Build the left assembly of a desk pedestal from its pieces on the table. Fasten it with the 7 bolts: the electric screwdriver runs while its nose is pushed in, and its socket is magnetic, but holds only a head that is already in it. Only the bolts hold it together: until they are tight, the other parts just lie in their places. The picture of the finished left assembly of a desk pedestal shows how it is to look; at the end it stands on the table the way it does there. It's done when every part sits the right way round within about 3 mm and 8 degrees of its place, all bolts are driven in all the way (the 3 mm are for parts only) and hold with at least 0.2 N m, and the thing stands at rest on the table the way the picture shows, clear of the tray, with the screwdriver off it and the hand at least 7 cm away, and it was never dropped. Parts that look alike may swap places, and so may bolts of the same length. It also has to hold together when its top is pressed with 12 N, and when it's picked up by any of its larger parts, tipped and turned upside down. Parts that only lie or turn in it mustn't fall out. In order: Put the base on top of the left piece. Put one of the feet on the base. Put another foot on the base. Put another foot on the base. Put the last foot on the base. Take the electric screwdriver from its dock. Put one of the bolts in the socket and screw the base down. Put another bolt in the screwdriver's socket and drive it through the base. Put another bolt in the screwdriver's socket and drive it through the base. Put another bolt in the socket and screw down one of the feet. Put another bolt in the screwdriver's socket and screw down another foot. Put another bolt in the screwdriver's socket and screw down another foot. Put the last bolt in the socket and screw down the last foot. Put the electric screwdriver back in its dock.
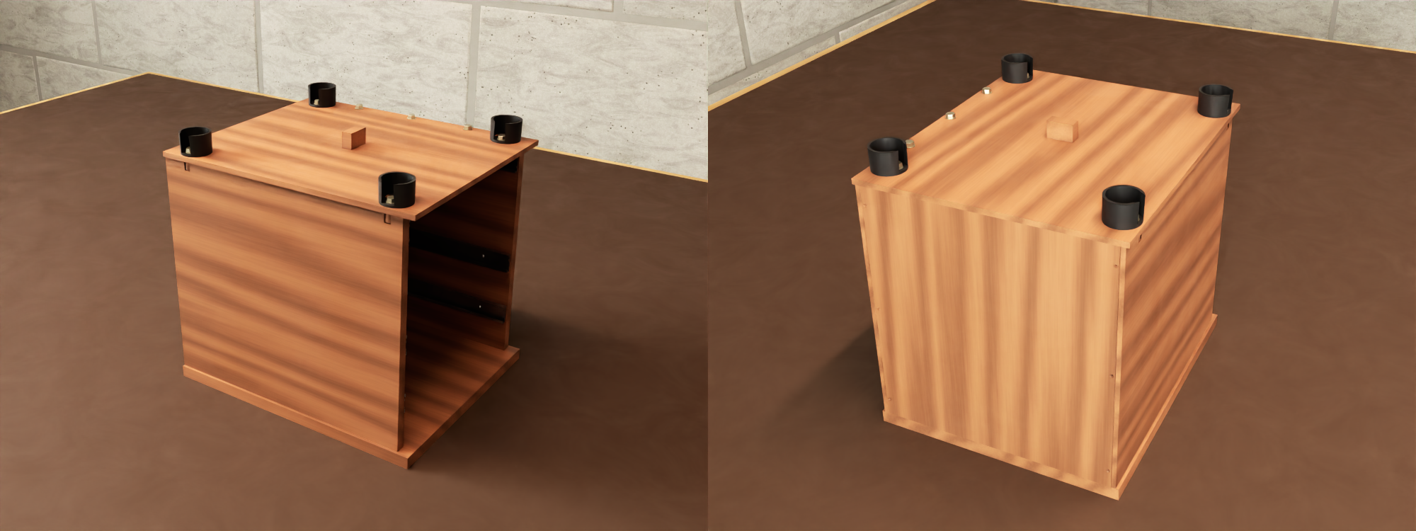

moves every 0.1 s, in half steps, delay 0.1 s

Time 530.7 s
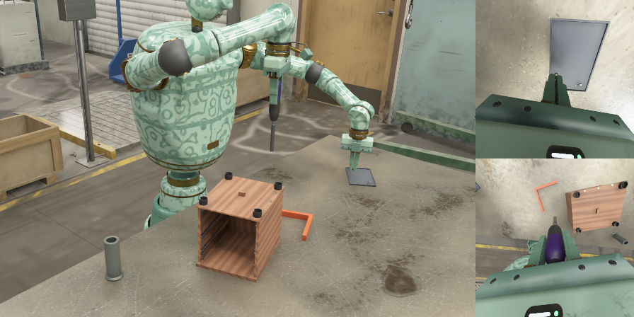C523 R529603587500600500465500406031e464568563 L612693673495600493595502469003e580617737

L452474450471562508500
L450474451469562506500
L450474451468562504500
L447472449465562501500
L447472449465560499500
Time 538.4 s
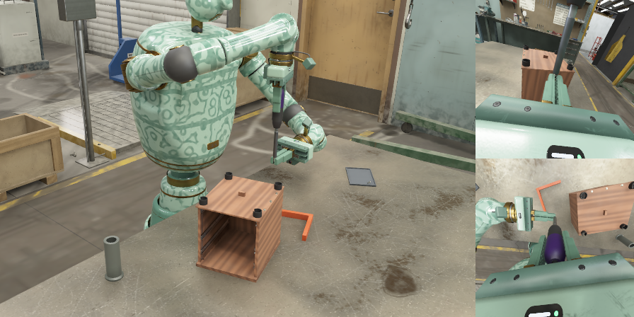C523 R532610590500600500465500406031e468572563 L531649590436506423423499564003e558652705

hold
hold
R500502502
R498498502
R498496502
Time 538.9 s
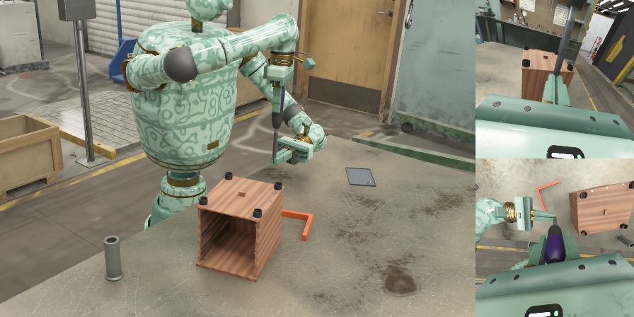C523 R532610591500600500465499406031e468572563 L531649590436506423423499564002e558652705

hold
R500498500
L500498500
hold
hold
hold
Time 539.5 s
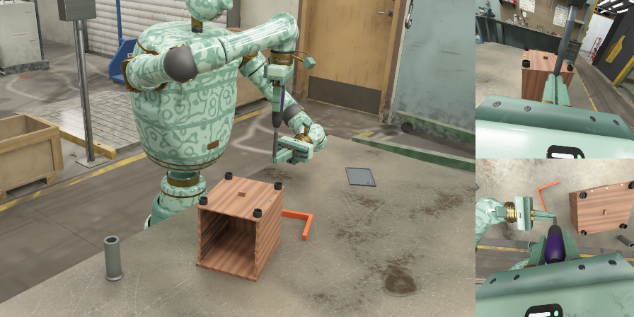C523 R532609590500600500465500406031e468572563 L531649590436505423423499564002e558652704

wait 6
L498498500500500500515
L498498500500500500507
hold
hold
hold
R498498502
R498496502 L501500504
R498490502 L505500507
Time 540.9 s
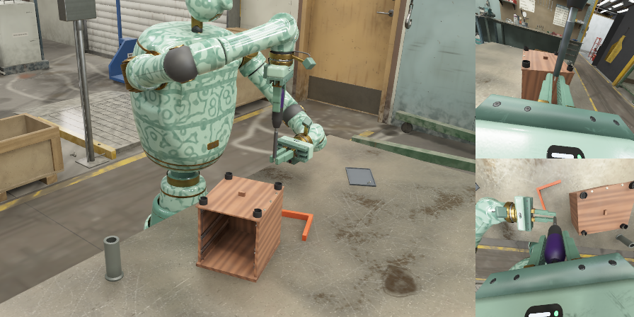C523 R532609591500600500465500406031e468572563 L531649590436505423423499564011e558652704

R497484496 L513502514502500500500
R496478489 L521504524507500503500
R491480473 L533508532518498507500
R487486454 L544516540531496510500
R481492432 L556526546544494516500
